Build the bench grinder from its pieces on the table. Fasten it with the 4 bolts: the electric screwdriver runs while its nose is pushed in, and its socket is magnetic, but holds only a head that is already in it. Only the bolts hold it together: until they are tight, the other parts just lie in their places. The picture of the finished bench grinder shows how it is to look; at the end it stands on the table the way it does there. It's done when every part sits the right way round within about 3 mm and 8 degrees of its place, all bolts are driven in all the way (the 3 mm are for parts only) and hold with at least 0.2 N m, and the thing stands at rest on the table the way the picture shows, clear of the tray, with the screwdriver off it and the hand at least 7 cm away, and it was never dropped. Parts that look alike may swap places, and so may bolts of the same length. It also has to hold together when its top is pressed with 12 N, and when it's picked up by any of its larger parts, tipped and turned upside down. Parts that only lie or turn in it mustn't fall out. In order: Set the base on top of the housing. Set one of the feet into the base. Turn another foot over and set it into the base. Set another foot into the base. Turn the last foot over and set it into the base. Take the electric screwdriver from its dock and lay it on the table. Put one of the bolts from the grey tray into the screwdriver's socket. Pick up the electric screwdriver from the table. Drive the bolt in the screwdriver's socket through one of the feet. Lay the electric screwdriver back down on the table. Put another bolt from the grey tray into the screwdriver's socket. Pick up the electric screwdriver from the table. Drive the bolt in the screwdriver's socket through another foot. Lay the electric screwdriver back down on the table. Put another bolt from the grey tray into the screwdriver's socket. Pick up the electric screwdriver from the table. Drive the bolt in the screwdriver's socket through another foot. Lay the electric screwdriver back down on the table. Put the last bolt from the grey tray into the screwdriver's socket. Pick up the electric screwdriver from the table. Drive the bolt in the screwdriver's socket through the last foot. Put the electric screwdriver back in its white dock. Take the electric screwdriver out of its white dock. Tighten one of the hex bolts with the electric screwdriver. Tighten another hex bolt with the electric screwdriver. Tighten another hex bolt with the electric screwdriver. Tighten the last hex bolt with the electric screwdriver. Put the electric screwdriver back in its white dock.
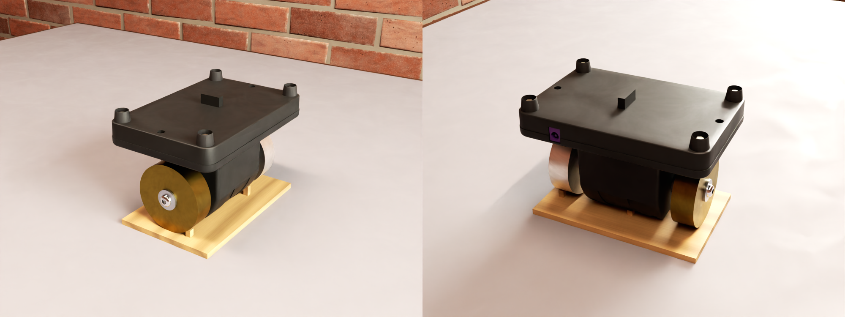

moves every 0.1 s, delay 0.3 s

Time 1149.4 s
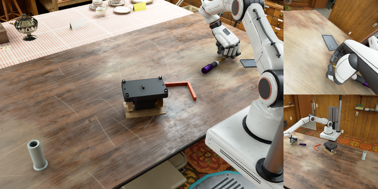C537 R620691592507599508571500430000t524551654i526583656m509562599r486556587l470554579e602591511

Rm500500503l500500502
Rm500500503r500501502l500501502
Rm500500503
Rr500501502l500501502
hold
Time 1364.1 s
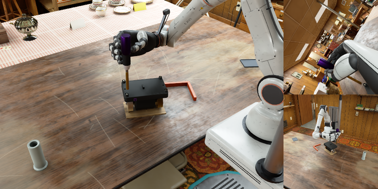C537 R485612469483485403402498518027t521537677i529586678m506586678r482585672l461583655e579555469

hold
Ri499478491
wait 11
Rt503537488
hold
hold
hold
hold
hold
Rt502537488
hold
hold
hold
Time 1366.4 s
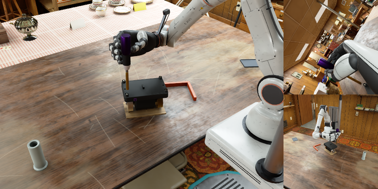C537 R485612469483485403402498518027t521538677i529587678m506586678r482585672l461583655e579555469

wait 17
Ri500478492
hold
hold
hold
hold
hold
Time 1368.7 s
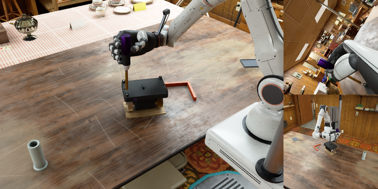C537 R485612469483485403402498518027t521537677i530586678m506586678r482585672l461583655e579555469

hold
hold
Ri498478492
hold
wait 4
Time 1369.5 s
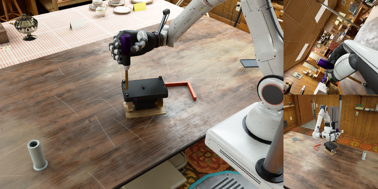C537 R485612469483485403402498518027t521538677i529587678m506586678r482585672l461583655e579555469

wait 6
R500496499500499500500
R497493496500498500500
R490492490501497501500
R483493484502495502500
R474494479503493503500
R468497474503492504500
R464499470504491504500
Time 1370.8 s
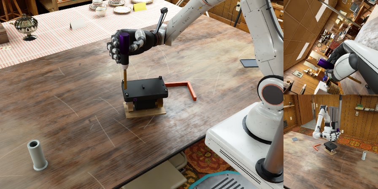C537 R483610467486486402401498515027t521538677i529587678m506586678r482585672l461583655e578555468

R463500468504492505500
R463500468504494505500
R463501469503496504500
R463501469502498503500
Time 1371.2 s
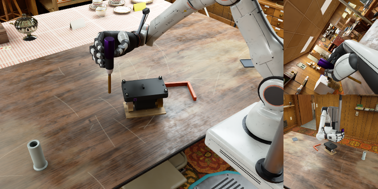C537 R468609454502492400400491499027t521538677i529587678m506586678r482585672l461583655e564563467

R463502468501501502500
R464501468500504500500
R464501468499506498500
R465501468499507498500
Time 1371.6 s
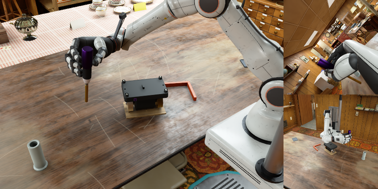C537 R451611440510496401402485490027t521538677i529587678m506586678r482585672l461583655e553571463

R466502468499507498500
R466502469498508497500
R467501471497508496500
R469501473496509495500
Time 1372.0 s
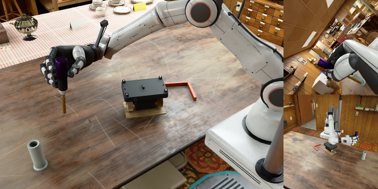C537 R434612426505495400401487495027t521538677i529587678m506586678r482585672l461583655e546575456

R473502475496509494500
R480503480496509493500
R486504485496509493500
R492505490497507494500
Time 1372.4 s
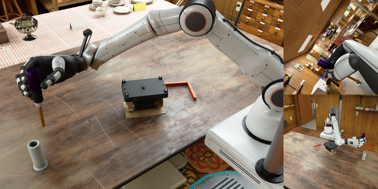C537 R420613415497491400400492504027t521538677i529587678m506586678r482585672l461583655e542577451

R496505494498505495500
R499503498
R501502499
R501500500500501500500
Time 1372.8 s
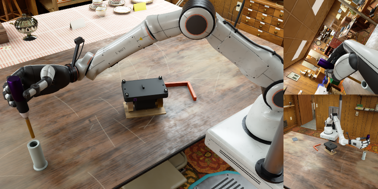C537 R412616408485485402401503515027t521538677i529587678m506586678r482585672l461583655e542576446

hold
hold
R502498500
hold
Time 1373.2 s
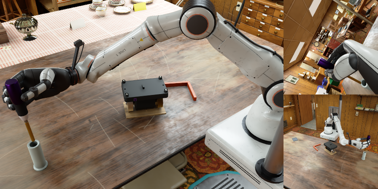C537 R411617407483485403401504517027t521538677i529587678m506586678r482585672l461583655e542576445

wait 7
Rm500490497
hold
Rm501490496
hold
hold
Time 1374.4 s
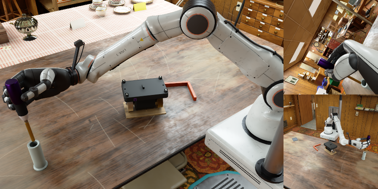C537 R411617407483485403402504517027t521538677i529587678m506586678r482585672l461583655e542576445

hold
hold
hold
hold
hold
hold
Rm500490496
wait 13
Ri499478492
hold
hold
hold
hold
hold
R502501500500500501500
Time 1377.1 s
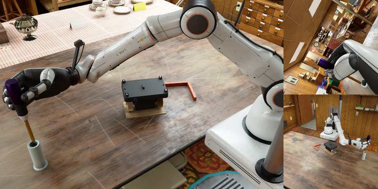C537 R411617407483485403402504517027t521538677i529587678m506586678r482585672l461583655e542576445

R502506500500500502500
R502514500501500503500
R503519499500500503500
R503525499
R502530499500500501500
R502532500
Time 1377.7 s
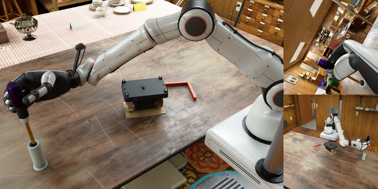C537 R411621407483486402401502517027t521538677i529587678m506586678r482585672l461583655e540578446

R502532501
R501526501
R501518500
R502508499
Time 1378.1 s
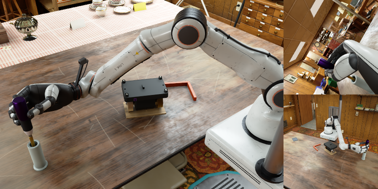C537 R412634407483485402401500517027t521538677i529587678m506586678r482585672l461583655e536586447

hold
hold
R501498500
hold
